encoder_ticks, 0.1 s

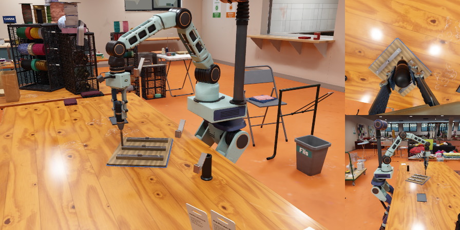R joints -22 32 -10 83 5 65 -18, 561 141 213, 0 -1 -100, 50 -87 1, 35. Torso joints 305. Base. Camera 881 1400 620, -39 -86 -31, -91 42 -2
1801,2409,1939,2996,2105,2792,1838,35,305,0,0,2048

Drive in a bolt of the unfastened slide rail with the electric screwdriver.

1789,2436,1944,2950,2107,2806,1857,25,305,0,0,2048
